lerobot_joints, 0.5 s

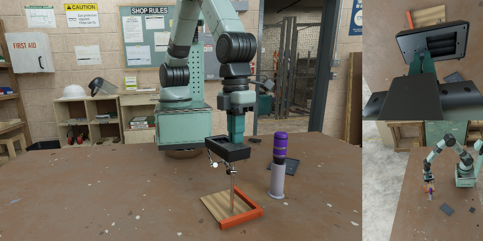R joints -18 32 -1 110 1 36 90, 448 103 220, 5 1 -100, -96 -27 -5, 7. Camera 917 -73 391, -97 7 -24, 8 100 -4
{"j1.pos": -17.7, "j2.pos": 31.6, "j3.pos": -1.4, "j4.pos": 109.5, "j5.pos": 1.1, "j6.pos": 35.8, "j7.pos": 89.6, "grip.pos": 8}

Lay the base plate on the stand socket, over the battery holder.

{"j1.pos": -17.5, "j2.pos": 32.7, "j3.pos": -1.3, "j4.pos": 108.5, "j5.pos": 1.2, "j6.pos": 37.0, "j7.pos": 89.4, "grip.pos": 0}
